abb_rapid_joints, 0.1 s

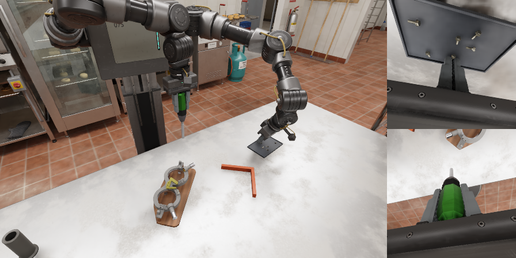R joints 111 -12 -102 100 -70 17 14, 393 80 263, 0 -1 -100, 17 -98 1, 33. L joints 78 44 -117 68 -72 21 -50, 435 448 18, -39 -12 -91, 29 -96 0, 2. Torso joints 766. Base. Camera 1018 -119 642, -75 29 -59, 38 93 -2
T_ROB_R: MoveAbsJ [110.9,-12.5,-102.4,100.4,-69.8,17.4,13.8], vmax, fine, tool0;
T_ROB_R: g_MoveTo 32.8;
T_ROB_L: MoveAbsJ [77.9,44.3,-117.2,67.7,-72.0,20.8,-50.2], vmax, fine, tool0;
T_ROB_L: g_MoveTo 1.9;
Set_torso [766.0];
Set_base [0.0,0.0,0.0];

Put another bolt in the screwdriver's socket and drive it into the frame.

T_ROB_R: MoveAbsJ [111.0,-12.5,-102.3,100.4,-69.9,17.5,13.8], vmax, fine, tool0;
T_ROB_R: g_MoveTo 1.2;
T_ROB_L: g_MoveTo 0.0;
Set_base [-0.1,0.0,0.0];
